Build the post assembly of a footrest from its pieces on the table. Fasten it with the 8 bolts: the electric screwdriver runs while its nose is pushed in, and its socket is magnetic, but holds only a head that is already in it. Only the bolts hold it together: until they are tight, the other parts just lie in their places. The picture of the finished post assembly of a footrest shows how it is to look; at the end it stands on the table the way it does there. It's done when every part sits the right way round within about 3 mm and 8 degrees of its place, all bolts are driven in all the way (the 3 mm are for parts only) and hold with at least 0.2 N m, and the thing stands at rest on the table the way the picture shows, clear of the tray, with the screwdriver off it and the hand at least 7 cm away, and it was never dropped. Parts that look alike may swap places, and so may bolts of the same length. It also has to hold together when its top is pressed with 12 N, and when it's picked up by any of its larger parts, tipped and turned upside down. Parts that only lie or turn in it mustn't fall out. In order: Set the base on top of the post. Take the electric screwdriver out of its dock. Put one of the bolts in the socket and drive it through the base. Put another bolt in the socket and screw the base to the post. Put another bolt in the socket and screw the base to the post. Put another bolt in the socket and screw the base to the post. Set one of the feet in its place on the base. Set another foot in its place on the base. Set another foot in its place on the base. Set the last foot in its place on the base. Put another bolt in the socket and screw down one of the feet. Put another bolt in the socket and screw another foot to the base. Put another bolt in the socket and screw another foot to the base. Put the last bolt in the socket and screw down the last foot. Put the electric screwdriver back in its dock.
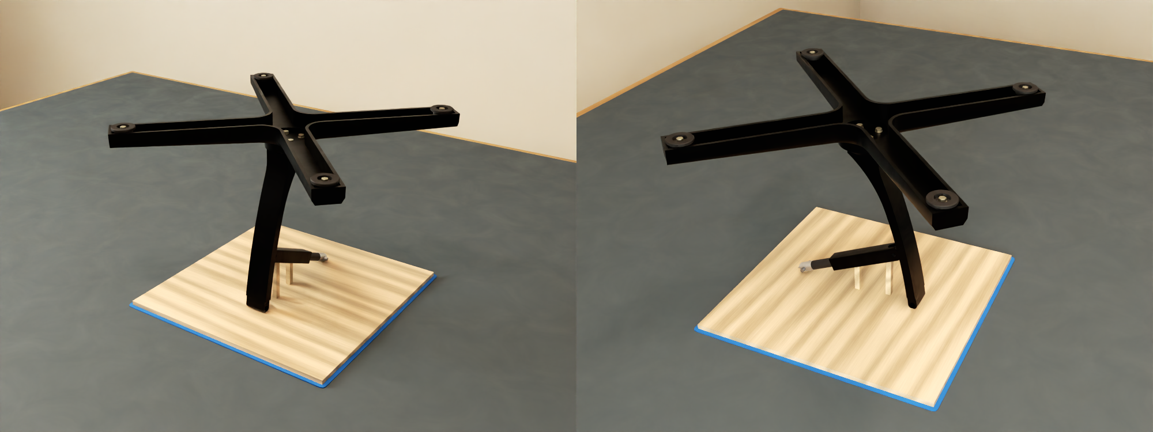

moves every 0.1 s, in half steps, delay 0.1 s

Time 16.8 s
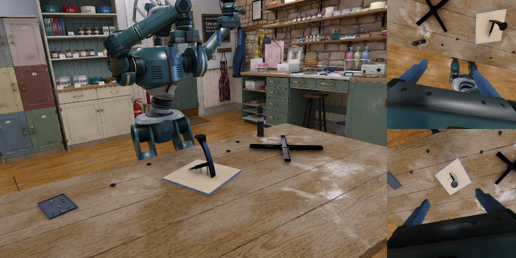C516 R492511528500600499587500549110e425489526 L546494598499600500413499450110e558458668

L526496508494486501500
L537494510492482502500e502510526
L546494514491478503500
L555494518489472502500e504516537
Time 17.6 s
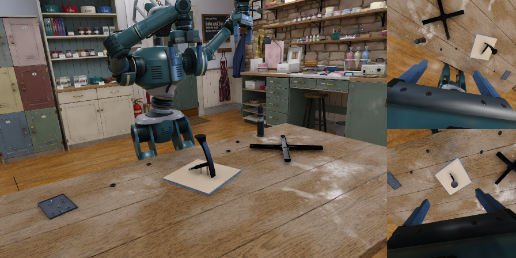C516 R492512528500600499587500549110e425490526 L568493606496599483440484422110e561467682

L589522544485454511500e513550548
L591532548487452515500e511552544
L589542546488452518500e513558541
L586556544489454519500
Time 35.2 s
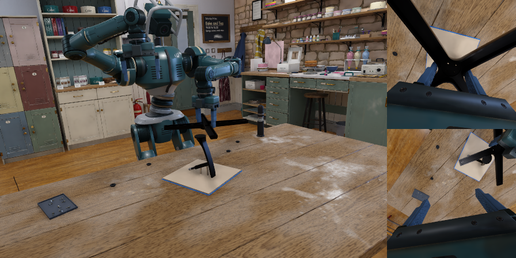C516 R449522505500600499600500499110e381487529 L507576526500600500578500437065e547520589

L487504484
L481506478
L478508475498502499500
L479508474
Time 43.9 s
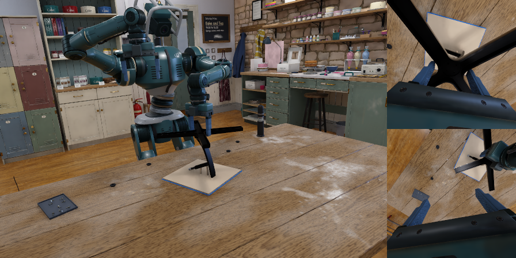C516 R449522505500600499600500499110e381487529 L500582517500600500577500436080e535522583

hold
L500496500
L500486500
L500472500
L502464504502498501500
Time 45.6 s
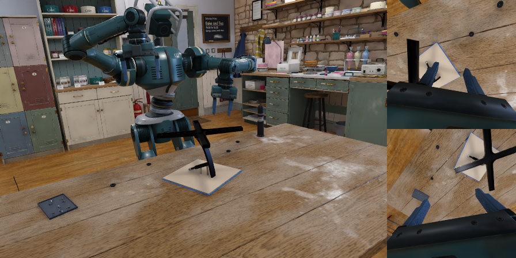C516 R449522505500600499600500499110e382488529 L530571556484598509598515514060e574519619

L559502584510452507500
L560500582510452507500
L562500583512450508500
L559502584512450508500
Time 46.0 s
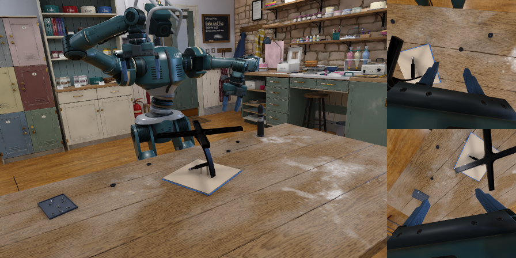C516 R449522505500600499600500499110e382488529 L542571573475597508586518549060e581520641

L559502584510452507500
L559502581510452507500
L561502581511452505500
L561502581510452507500
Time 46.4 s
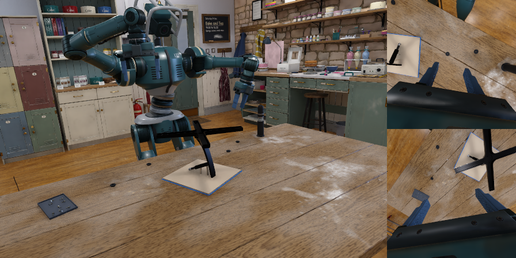C516 R449522505500600499600500499110e382488529 L555571590468595505562517577060e582519664

L561502581510452507500
L561502581510452507500
L561502581510452507500
L561502581510452507500
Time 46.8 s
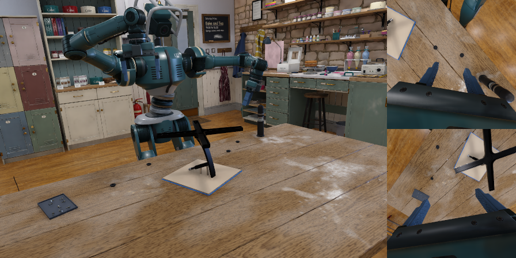C516 R449522505500600499600500499110e382488529 L569572607463593499531513594060e577516683

L561500581510450507500
L561500581510450507500
L561502581510452507500
L562506579510452507500
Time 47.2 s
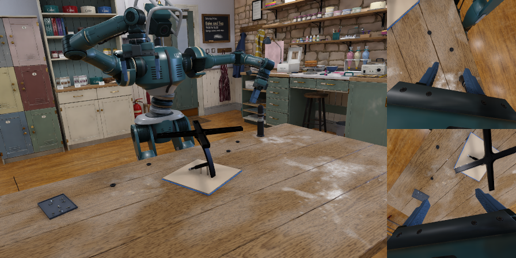C516 R449522505500600499600500499110e382488529 L582572624460591491495507600060e570512697

L557516575510454507500e475494536
L548528564508460506500
L533538544505472503500
L519544525504484501500
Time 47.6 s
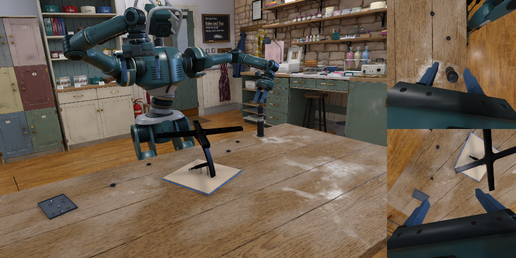C516 R449522505500600499600500499110e382488529 L593577637459590484466501594060e566511703

L508542510
L503532502
L501520498
L501510498
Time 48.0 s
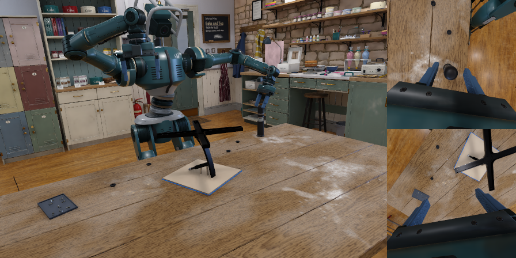C516 R449522505500600499600500499110e382488529 L594584639460590484464500593060e567511701

hold
hold
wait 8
L499504502
L497518501
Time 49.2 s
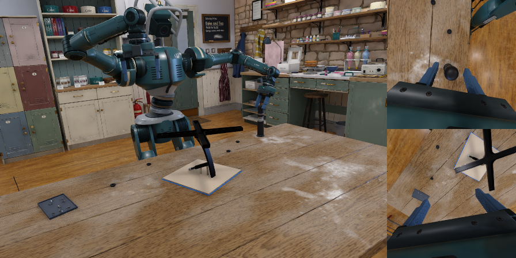C516 R449522505500600499600500499110e382488529 L594585638460590484464500593060e567511701

L497532501
L497540501
L499540502
L499528502
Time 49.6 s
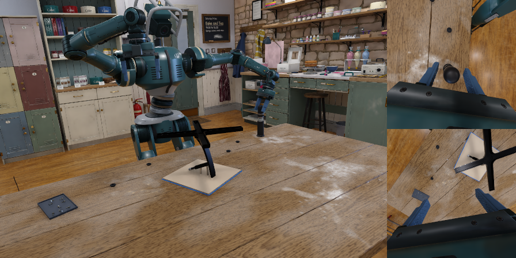C516 R449522505500600499600500499110e382488529 L594591639460590484464500593060e569512699

L500518500
L500512500
L500510500
L500508500
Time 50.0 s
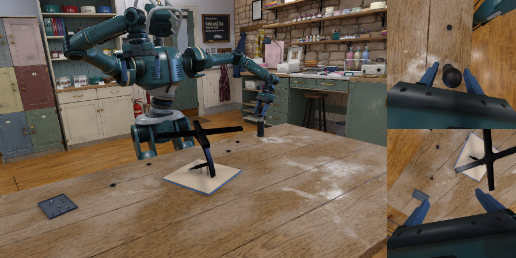C516 R449522505500600499600500499110e382488529 L594595639460590484464500593060e569512699

L500506500
hold
hold
L502500501500500500460
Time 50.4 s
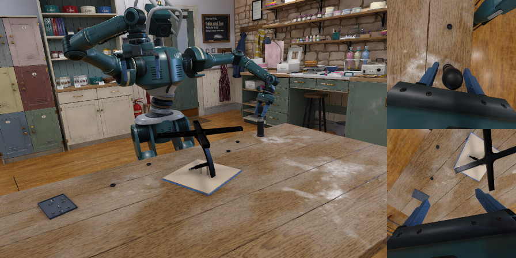C516 R449522505500600499600500499110e382488529 L594596639460590484464500593060e569512698

L500500500500500500460
L500500500500500500460
L500500500500500500460
L500500500500500500462
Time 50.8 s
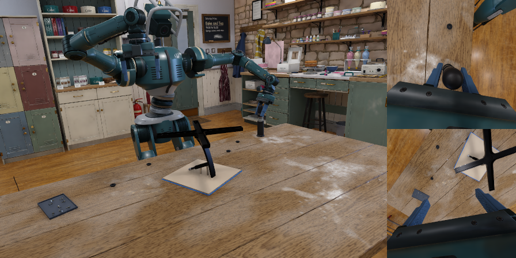C516 R449522505500600499600500499110e382488529 L594596639460590484464500593034e569512698

hold
hold
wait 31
L500494500
L500486500
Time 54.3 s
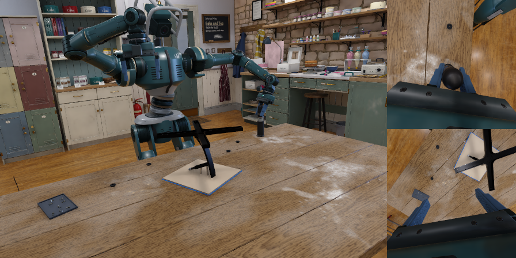C516 R449522505500600499600500499110e382488529 L594596639460590484464500593034e569512698

L501470498
L501454498
L501438498
L500426500
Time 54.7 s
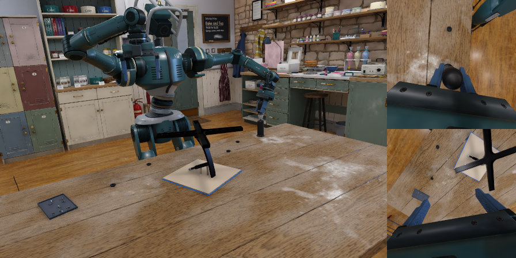C516 R449522505500600499600500499110e382488529 L594588639460590484464500593034e568511701

L500416500e485498519
L500412500
L500410500
L498408499
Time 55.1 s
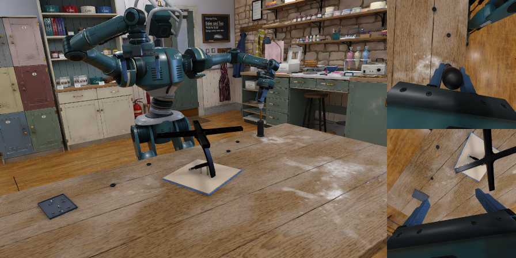C516 R449522505500600499600500499110e382488529 L594570639460590484464500593034e565510704

L498406499
L500406500
L500408500e506508495
L500410500
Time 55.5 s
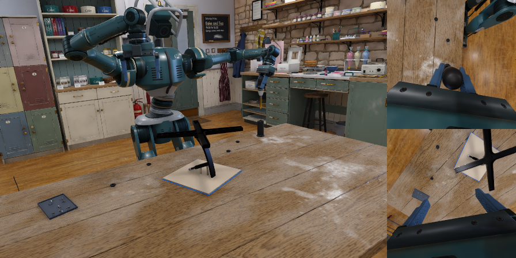C516 R449522505500600499600500499110e382488529 L594550639460590484464500593034e565510704

L500428500
L500452500
L501476498
L501490498
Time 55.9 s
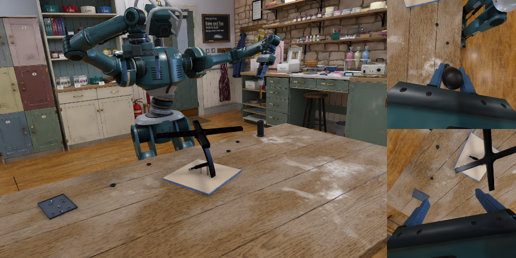C516 R449522505500600499600500499110e382488529 L594539639460590485464500593034e566511702

hold
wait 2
B500499500
B500495500
B500488500
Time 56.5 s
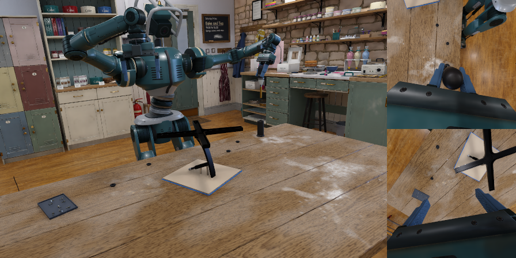C516 R449522505500600499600500499110e381488529 L593539638459590484464500593034e566511702

B500482500
B500477500
B500472500
B500468500
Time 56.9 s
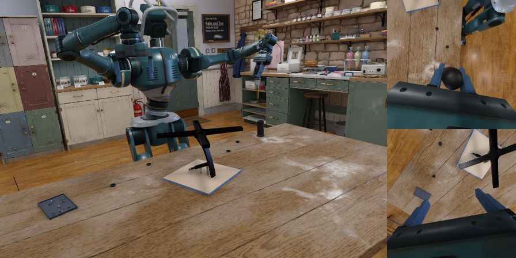C516 R441522500500600499600500499110e373488524 L586539634459590484464500593034e558511697

B500465500
B500463500
B500463500
B500464500
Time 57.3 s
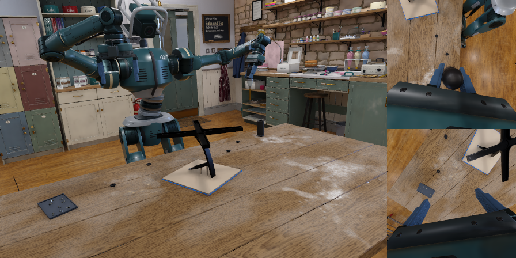C516 R427522492500600499600500499110e360488517 L572539626460590484464500593034e545511690

B500466500
B500468500
B500472500
B500476500
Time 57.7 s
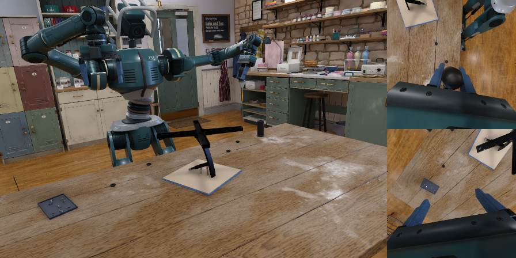C516 R416522486500600499600500499110e348488510 L560539619460590485464500593034e533511683

B500481500
B500487500
B500494500
hold
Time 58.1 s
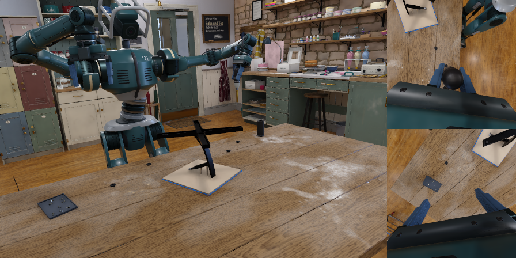C516 R410522483500600499600500499110e343488507 L555539616460590485464500593034e528511680

hold
hold
hold
hold
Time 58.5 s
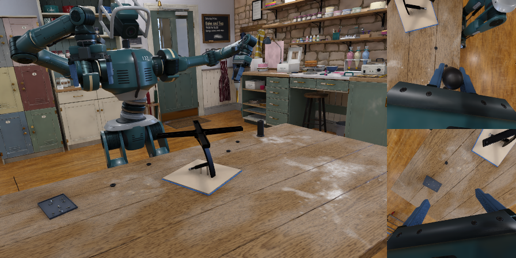C516 R411522483500600499600500499110e343488507 L555539617460590484464500593034e528511680

hold
hold
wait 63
R497506501 L495498497
R491518499 L486498488
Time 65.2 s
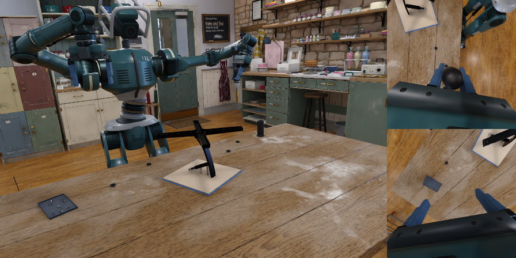C516 R411522483500600499600500499110e343488507 L555539616460590484464500593034e528511680

R481536496500502500460 L472498474
R469558496500504500460 L454498457500504500500
R462576496500508500460 L442498443500508500500
R457584495500514500460 L434498438500512500500
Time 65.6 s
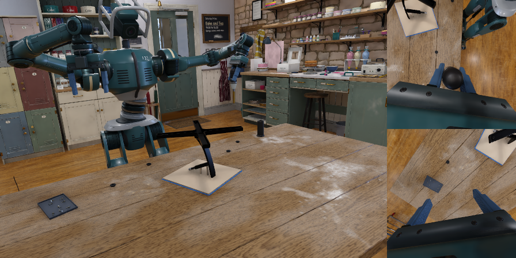C516 R405533482500600499600500496090e337494508 L547539608459590486467500594034e529511679

R457584495500518500460 L434498438500518500500
R455584496500520500460 L434498441500522500500
R455584496500520500460e459530518 L434498441499524502500
R456584497500520500460 L435498439499526502500
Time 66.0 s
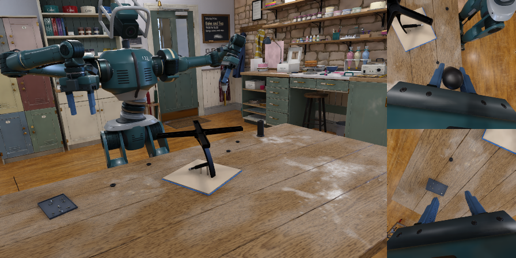C516 R396551481500600499598500482054e327502510 L532539596458590492481500598034e535513670

R457584495500522500460 L435496439500526500500
R457586495500522500464 L434498441500526500500
R455586496500522500500 L432498439499526502500e526506426
R455584496500522500500 L432498439499526502500
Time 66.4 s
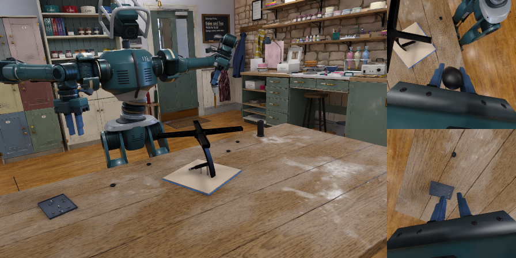C516 R387569481499600499594500467018e321508514 L518539583457590500500500600034e541515655

R456584497500522500500 L432500439500524500500
R457586495500520500500 L432502439500524500500
R458584493500520500500 L432500439500526500500e508502404
R458582493500522500500e488520511 L433498442500526500500
